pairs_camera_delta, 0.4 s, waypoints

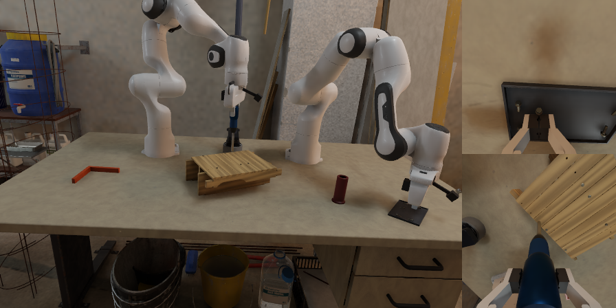R 13 -169 1205, -5 94 34, -26 32 -91, 37. L 652 178 1059, -4 94 33, -62 24 -75, 2. Camera 515, 5 -94 -33

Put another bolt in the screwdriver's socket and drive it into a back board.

R: position x=+0 y=+6 z=+2 rotation rx=+0.0 ry=+0.0 rz=-0.1 grip=-10 | L: position x=-21 y=-43 z=-14 rotation rx=-2.0 ry=-17.1 rz=-12.6 grip=-2
